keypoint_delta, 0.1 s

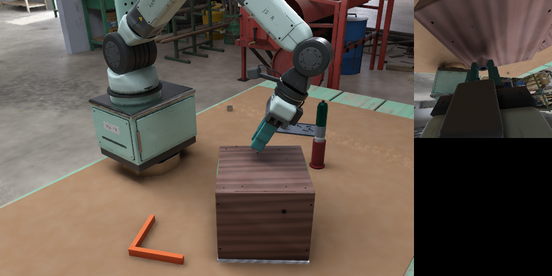R 100 403 779, -47 88 9, -18 0 -98, 25. Camera 634, -2 45 89, 100 4 0

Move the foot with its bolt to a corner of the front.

R520480484492500466505500514
